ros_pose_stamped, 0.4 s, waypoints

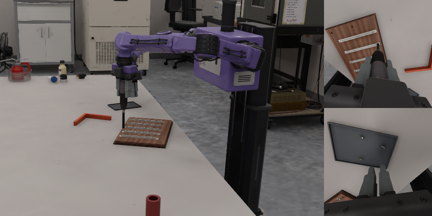R 398 -290 63, -4 22 -98, -88 -47 -7, 11. L 578 95 184, 0 0 -100, 57 -82 0, 32. Base. Camera 1130 1771 667, -38 -88 -29, -92 39 4
right_pose: {position: {x: 0.3979, y: -0.2896, z: 0.0630}, orientation: {x: -0.855, y: 0.506, z: 0.072, w: 0.084}}
right_gripper: {position: 0.0115}
left_pose: {position: {x: 0.5776, y: 0.0954, z: 0.1837}, orientation: {x: 0.955, y: 0.298, z: 0.002, w: 0.001}}
left_gripper: {position: 0.0316}
base: {forward: 0.0000, left: 0.0000, turn_left: 0.000}

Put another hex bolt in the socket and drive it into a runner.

right_pose: {position: {x: 0.3875, y: -0.3176, z: 0.0475}, orientation: {x: -0.968, y: 0.249, z: 0.002, w: 0.000}}
left_pose: {position: {x: 0.5773, y: 0.0955, z: 0.1849}, orientation: {x: 0.955, y: 0.298, z: 0.002, w: 0.001}}
left_gripper: {position: 0.0219}
